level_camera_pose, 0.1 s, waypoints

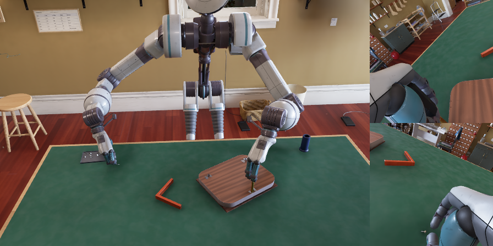R -391 1011 1248, 22 97 7, 22 2 -98, 2, tips 24 42 133, 27 74 135, 9 54 93. L 267 883 989, -2 100 0, 46 1 89, 23, tips 21 -36 153, 33 -79 154, 9 -79 154. Base. Camera 1795, -1 53 85, 100 3 0
R402753562522597507522502402002t500500500i500500500m500500500 L567721497498600500546501589023t500500500i500500500m500500500 B500500500

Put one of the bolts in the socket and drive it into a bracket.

R405754562521598506520502402002 L567721497497600499546502589008t502473491i499513495m500513494
